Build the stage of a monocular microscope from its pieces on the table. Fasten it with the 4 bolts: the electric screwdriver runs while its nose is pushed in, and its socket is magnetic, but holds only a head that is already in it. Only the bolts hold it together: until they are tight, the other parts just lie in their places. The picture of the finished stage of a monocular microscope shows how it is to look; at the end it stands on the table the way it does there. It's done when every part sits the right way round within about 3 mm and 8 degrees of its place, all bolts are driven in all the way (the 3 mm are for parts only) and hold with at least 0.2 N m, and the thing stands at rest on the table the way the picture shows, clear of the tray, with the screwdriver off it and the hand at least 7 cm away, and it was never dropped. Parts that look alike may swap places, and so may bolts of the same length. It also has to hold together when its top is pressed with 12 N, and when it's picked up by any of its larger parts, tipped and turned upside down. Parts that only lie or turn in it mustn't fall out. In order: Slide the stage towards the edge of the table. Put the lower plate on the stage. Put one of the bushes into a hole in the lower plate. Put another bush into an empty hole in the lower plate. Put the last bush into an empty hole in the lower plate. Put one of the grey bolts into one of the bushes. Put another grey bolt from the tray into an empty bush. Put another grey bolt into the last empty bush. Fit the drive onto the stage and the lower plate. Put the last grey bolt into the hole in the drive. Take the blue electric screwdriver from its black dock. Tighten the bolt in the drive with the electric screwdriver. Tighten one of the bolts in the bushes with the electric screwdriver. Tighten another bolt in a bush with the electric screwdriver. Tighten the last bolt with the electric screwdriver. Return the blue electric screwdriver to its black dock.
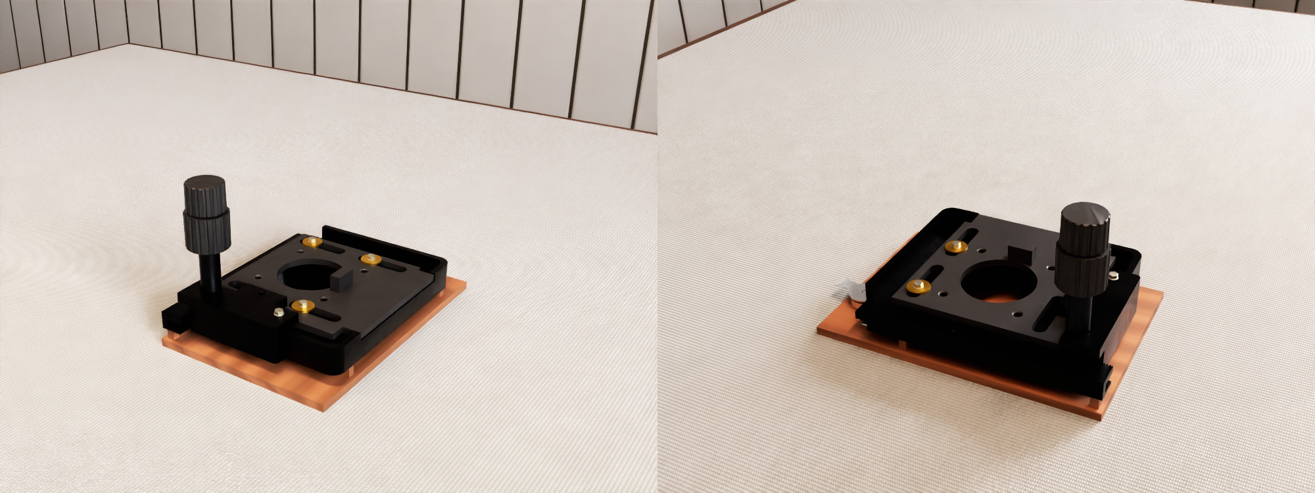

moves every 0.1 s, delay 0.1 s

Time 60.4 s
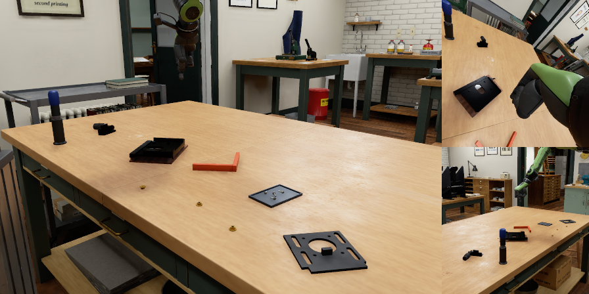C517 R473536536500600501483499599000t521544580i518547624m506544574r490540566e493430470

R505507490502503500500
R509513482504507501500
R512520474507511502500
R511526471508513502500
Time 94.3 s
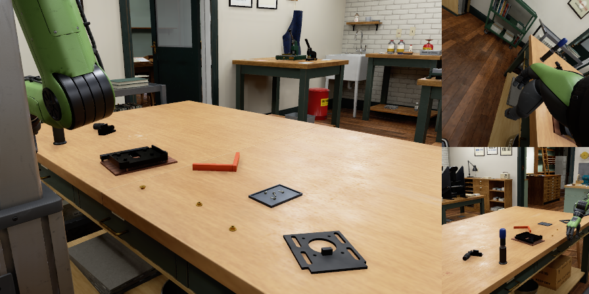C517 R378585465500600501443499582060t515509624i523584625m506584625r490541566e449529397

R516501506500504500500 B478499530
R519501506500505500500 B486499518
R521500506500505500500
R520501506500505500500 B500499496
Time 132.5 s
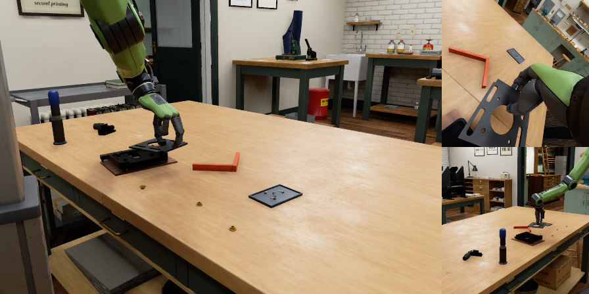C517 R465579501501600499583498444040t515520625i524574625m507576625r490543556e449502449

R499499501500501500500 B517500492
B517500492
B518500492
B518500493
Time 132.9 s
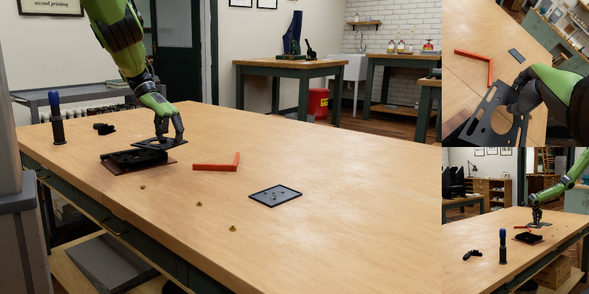C517 R464579506502600498581498441040t515520625i524574625m507576625r490543556e447502455

R499500501 B517500493
B517500493
B517500492
B517500492
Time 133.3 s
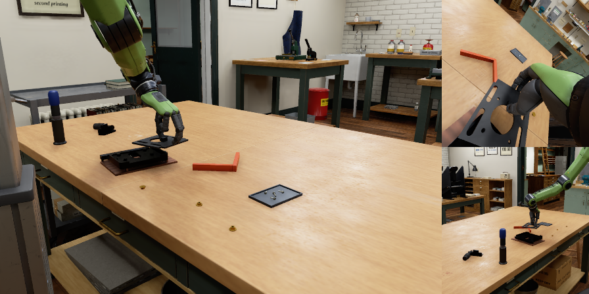C517 R464579512502600498579498439040t515520625i524574625m507576625r490543556e446502461

B517500493
B516500493
R498499501 B516500493
B515500493
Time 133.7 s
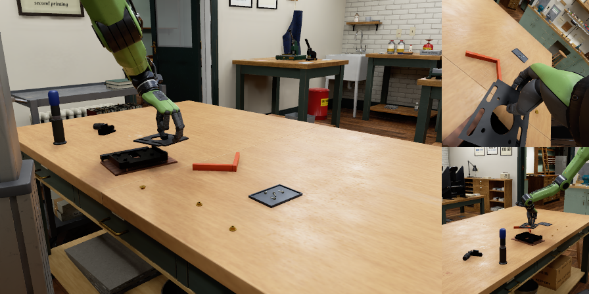C517 R464579516502600498578498438040t515520625i524574625m507576625r490543556e444502466

R498499501501500501500 B515500494
B514500494
B513500495
B512500495
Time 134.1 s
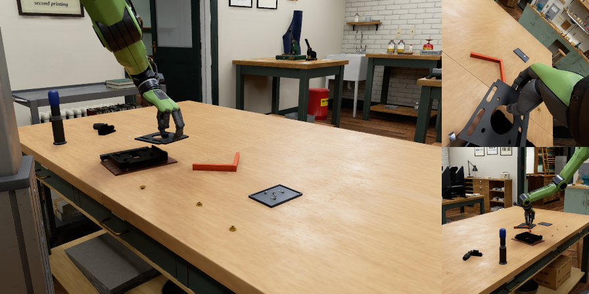C517 R463579521501600499577498436040t515520625i524574625m507576625r490543556e443502471

B512500495
R498499501 B511500495
B510500496
B509500496
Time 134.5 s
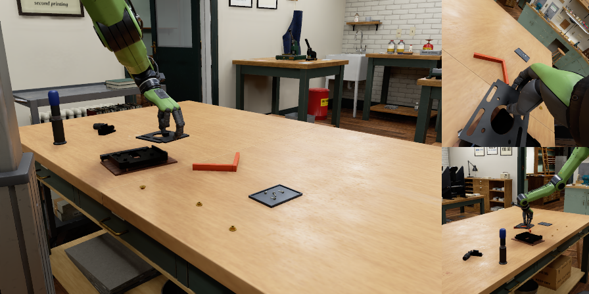C517 R463579524501600499576498435040t515520625i524574625m507576625r490543556e443502474

R498498501501499501500 B508500497
B507500497
B506500498
B505500498
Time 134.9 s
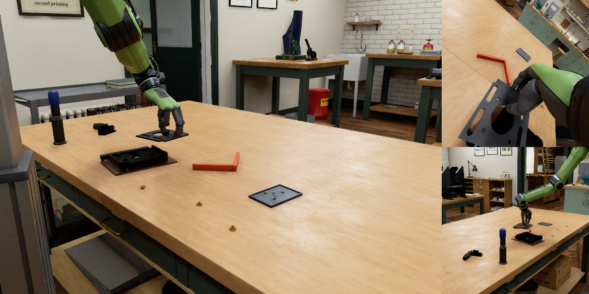C517 R463578527501600499576499435040t515520625i524574625m507576625r490543556e442502476

R498499501 B504500498
B503500499
R497499501
R497499501
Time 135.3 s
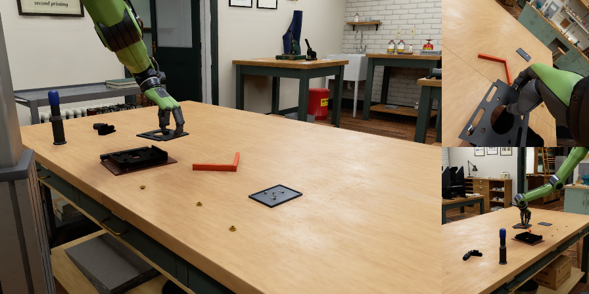C517 R463578528501600499576499435040t515520625i524574625m507576625r490543556e442503477

hold
Rt502530491
hold
hold
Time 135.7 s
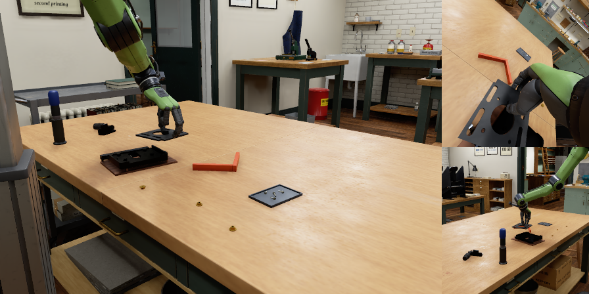C517 R462578528501600499576499435040t515520625i524574625m507576625r490543556e442503477

Rt503530491
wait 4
R500498500
hold
R499499500
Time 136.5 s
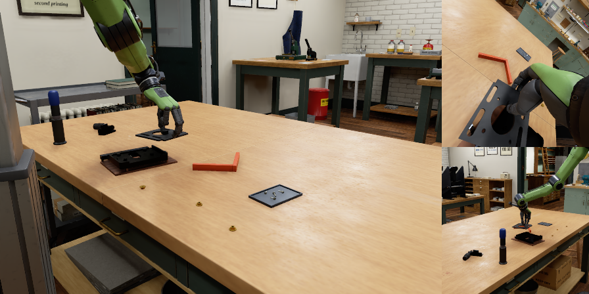C517 R462578528501600499576499435040t515520625i524574625m507577625r490543556e442503477

hold
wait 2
Rt504530491
Rm499481492
hold
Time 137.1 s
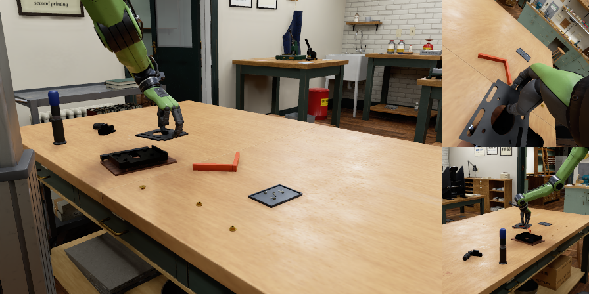C517 R462578528501600499576499435040t515520625i524574625m507576625r490543556e442503477

Rt503530491
hold
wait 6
R498499500
R495500499500502500500
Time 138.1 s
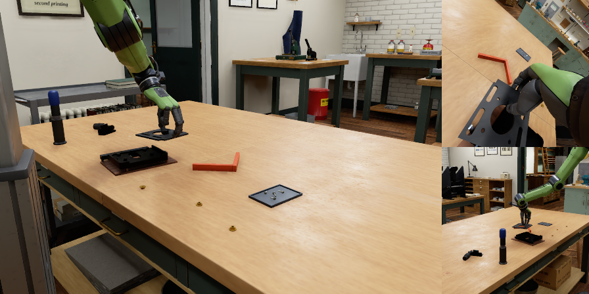C517 R462578528501600499576499435040t515520625i523574625m506576625r490543556e442503477

R490502497500504500500m499482493
R485504496500505500500
R479506493500507500500
R472506490500510499500
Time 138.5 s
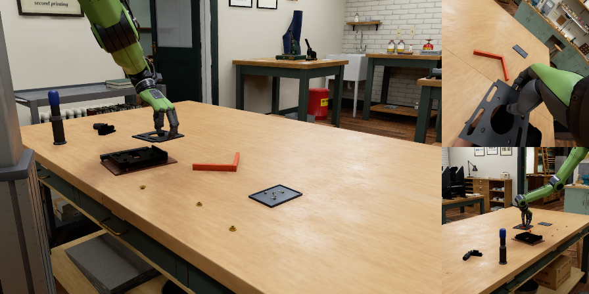C517 R457580526502600499571498430040t515520625i523574625m506576625r490543556e439504477

R467506488500511499500t502530491
R466506488499511499500
R468508488499509500500
R476512490500507500500
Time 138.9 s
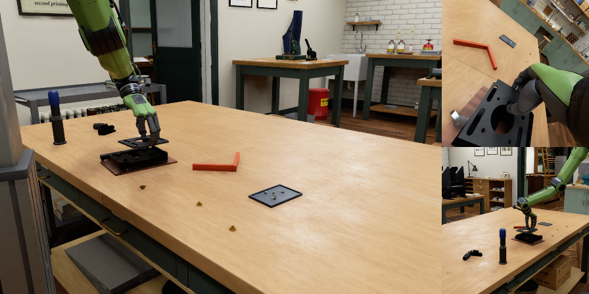C517 R443583520503600497559496420040t515520625i523574625m506576625r490543556e431506476

R486514492
R494511497500502501500
R498508500
R499505502
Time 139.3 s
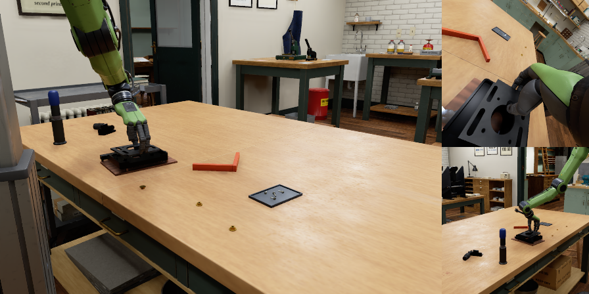C517 R440588518503600496556495417040t515520625i523574625m506576625r490543556e428506477

R499503502501500501500
hold
hold
R499499500
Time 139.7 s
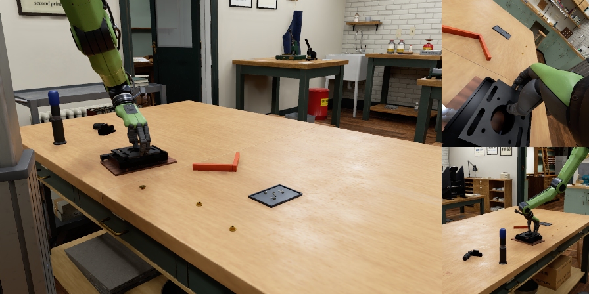C517 R440589518503600497556496417040t515520625i523574625m506576625r490543556e428505478

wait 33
Rt502530491
hold
hold
hold
hold
hold
hold
hold
hold
hold
R499500501501500500500
R498502501504501500500
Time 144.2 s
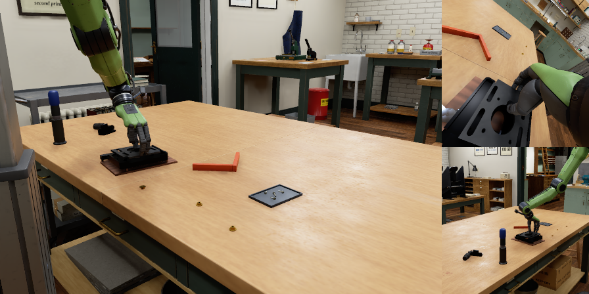C517 R440589518503600498556497417040t514520625i523574625m506577625r490543556e428505478

R498504500507501499500
R498503500506500500500
R499500500
hold
